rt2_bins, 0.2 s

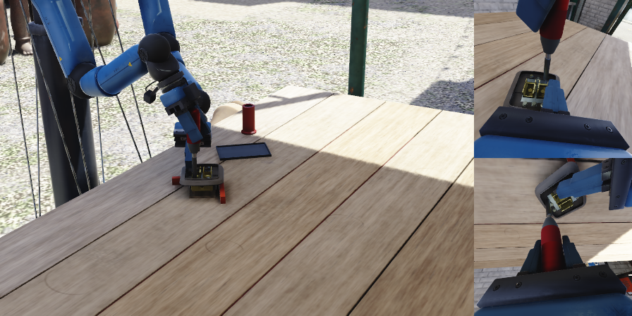R 635 -277 173, 48 8 -87, -20 98 -2, 38. L 579 -249 77, 45 -80 -39, -87 -49 0, 0. Base. Camera 1514 -1475 740, -50 77 -39, 84 54 -2

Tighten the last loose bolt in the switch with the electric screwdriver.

0 128 128 132 129 129 130 179 128 128 128 128 128 128 255 128 128 128
